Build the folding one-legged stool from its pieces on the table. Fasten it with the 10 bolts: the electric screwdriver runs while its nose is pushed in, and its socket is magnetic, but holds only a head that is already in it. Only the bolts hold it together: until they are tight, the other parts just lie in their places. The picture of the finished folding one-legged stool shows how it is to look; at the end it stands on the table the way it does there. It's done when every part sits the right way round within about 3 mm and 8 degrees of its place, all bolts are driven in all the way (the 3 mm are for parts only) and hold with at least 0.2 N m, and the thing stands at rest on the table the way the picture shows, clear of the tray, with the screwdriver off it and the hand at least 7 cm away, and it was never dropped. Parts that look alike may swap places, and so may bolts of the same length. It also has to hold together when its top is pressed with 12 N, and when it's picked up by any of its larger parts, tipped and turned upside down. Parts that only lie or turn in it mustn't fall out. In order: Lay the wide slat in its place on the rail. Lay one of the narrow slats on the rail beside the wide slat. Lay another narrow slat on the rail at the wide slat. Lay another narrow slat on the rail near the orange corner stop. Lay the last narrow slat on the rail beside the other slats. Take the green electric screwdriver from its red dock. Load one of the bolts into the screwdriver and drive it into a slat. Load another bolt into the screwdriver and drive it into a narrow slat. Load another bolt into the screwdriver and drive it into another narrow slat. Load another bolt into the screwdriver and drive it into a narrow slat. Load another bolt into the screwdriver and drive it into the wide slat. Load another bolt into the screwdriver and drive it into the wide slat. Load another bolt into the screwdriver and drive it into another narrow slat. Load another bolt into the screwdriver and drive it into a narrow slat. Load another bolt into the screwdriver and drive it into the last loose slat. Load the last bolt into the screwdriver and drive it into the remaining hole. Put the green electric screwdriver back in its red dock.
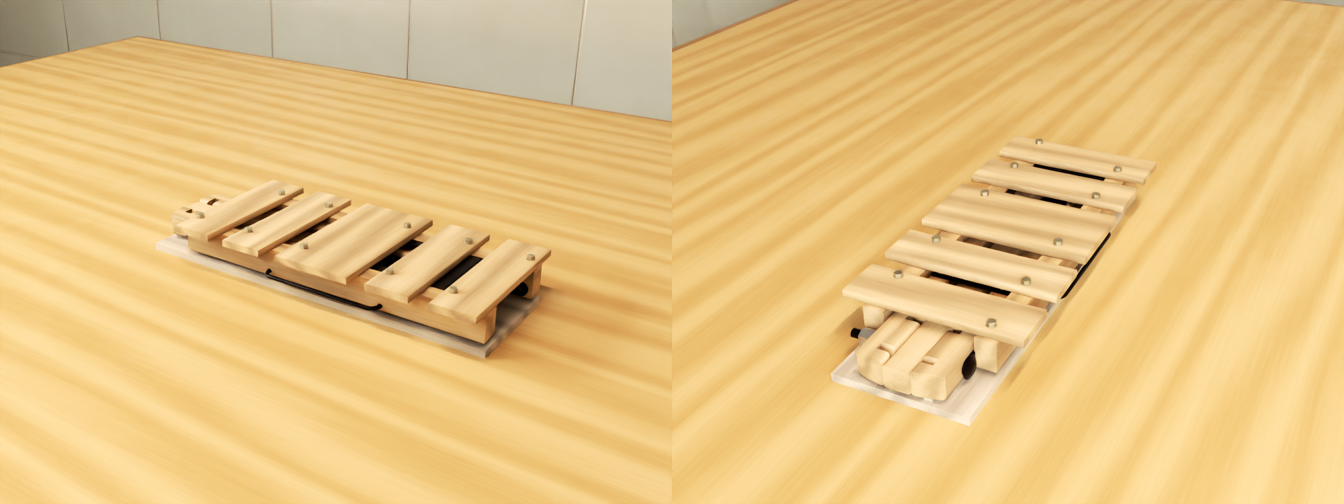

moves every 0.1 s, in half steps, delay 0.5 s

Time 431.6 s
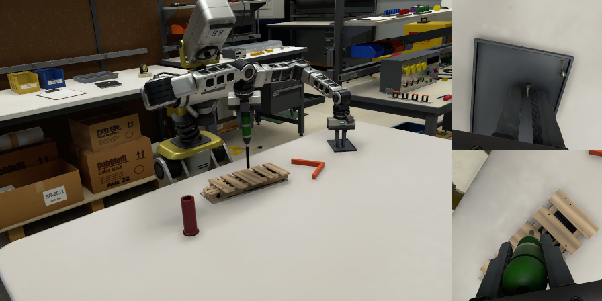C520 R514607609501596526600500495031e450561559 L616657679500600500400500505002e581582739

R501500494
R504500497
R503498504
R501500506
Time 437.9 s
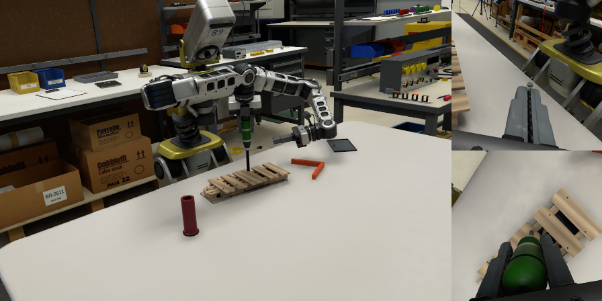C520 R514611609501597526600500495031e451563558 L540633643401516501501500600002e589599710

hold
hold
hold
hold
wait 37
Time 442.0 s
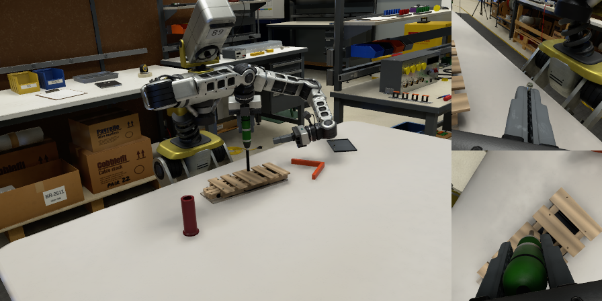C520 R513611609501597526600500495031e451563558 L540633643401516501501500600002e589599710

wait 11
R500500500
R498490500
R498490500500496500500
R498490500500494500500
R500476500500494500500
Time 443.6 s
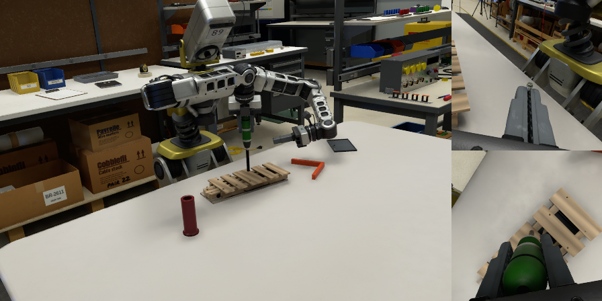C520 R513611609501597526600500495031e451563558 L540633643401516501501500600002e589599710

R500462502
R508456509
R516458520
R533460541500502500500
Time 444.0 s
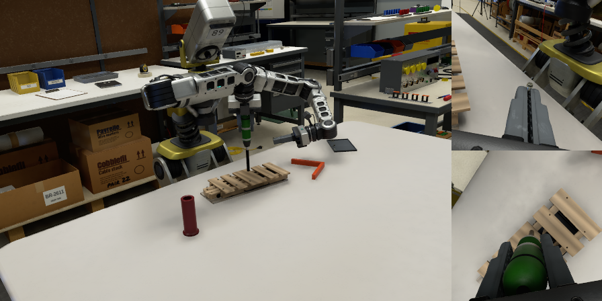C520 R513609609501597526600500497031e451562558 L540633643401516501501500600002e589599710

R549460561e563464538
R556460576500502500500
R555462582
R557464582500504498500
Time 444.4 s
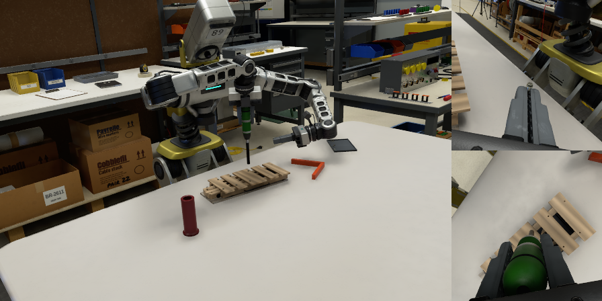C520 R516600612501597526600500498031e453558560 L540633643401516501501500600002e589599710

R560466579
R558472575
R552480568500502500500
R537498548
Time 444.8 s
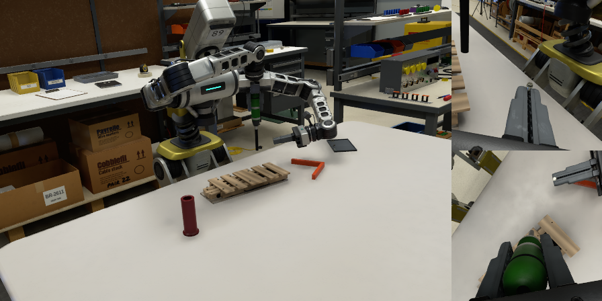C520 R526593626501597526600500497031e468551569 L540633643401516501501500600002e589600710

R519514525
R507518507
R502510502
R500504500
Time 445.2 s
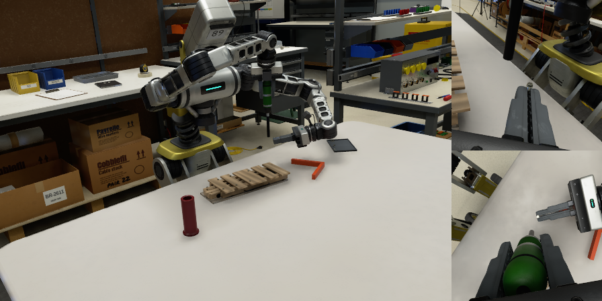C520 R538587642501597526600500495031e482547583 L540633643401516501501500600002e589600710

R498504500
hold
R500502500e496494499
R500502500
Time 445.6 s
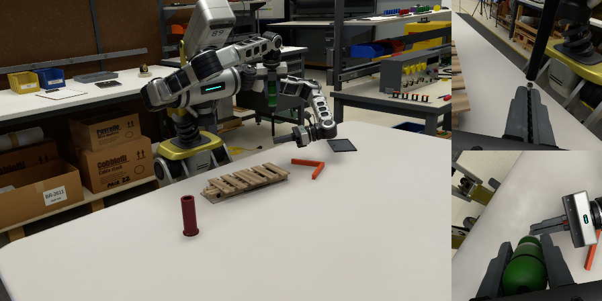C520 R541590646501597526600500495031e485548586 L540633643401516501501500600002e589600710

R500502500 L500500500
R500502498
hold
hold
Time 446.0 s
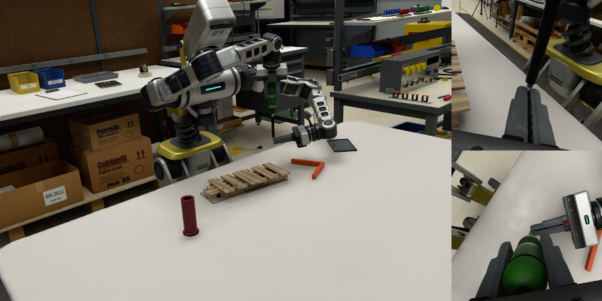C520 R541591646501597526600500495031e485548586 L540633643401516501501500600002e589599710

hold
hold
hold
hold
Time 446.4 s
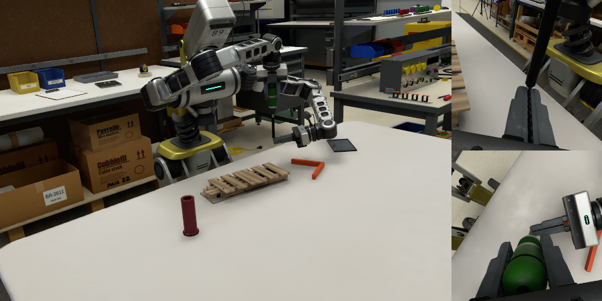C520 R541591646502597526600500495031e484547586 L540634643401516501501500600002e589599710

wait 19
R498500500
R496500499500502500500
R496500499500514500500
R500500498500528502500
R504500499498536502500
R508500501498540502500
R508500501498540502500
R506500499500540500500
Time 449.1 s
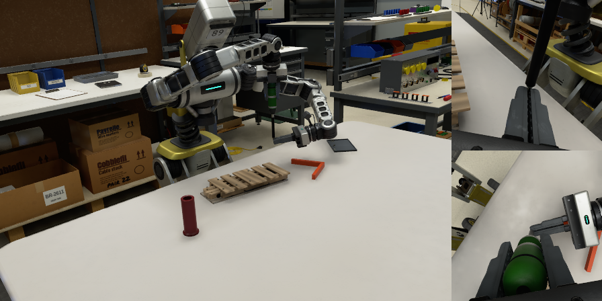C520 R540591646503596526600499493031e483547585 L540634643401516501501500600002e589599710

R504500499500538498500
R504500497500538498500
R504500499500540498500
R504500497500540498500
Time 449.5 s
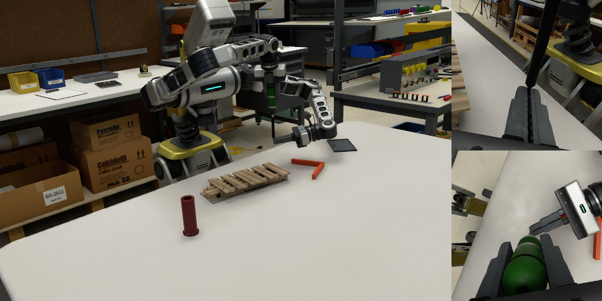C520 R542591645509597524593500464031e482544585 L540634643401516501501500600002e589599710

R504500497500538498500
R504500497500538500500
R504500497500540500500e489472518
R502500498498540498500
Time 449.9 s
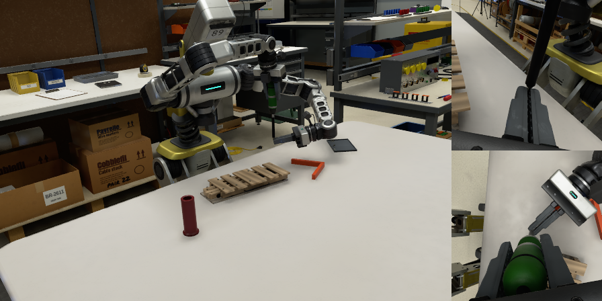C520 R542591645516597521579500438031e479540586 L541634643401517501501500600002e589599710

R502500498498538498500 L500498500
R502498498500538498500
R501498496500538498500
R500498498498538498500
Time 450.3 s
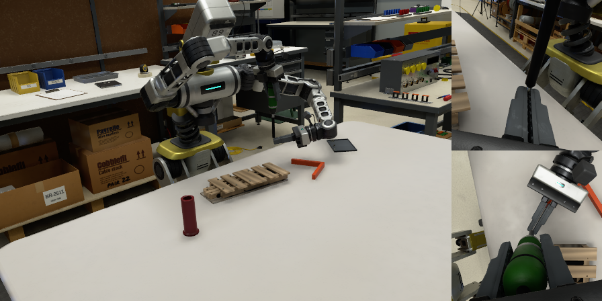C520 R543591645520597516561501421031e477535588 L541634643401516501501500600002e589599710

hold
R500498500500498498500
R500500498
R500500498500498500500
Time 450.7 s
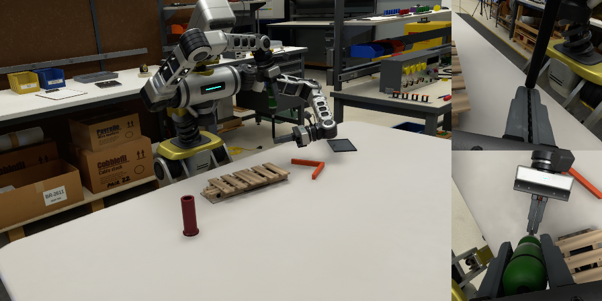C520 R543592644525597509532500405031e475530592 L541633643401516501501500600001e589600710

hold
hold
hold
hold
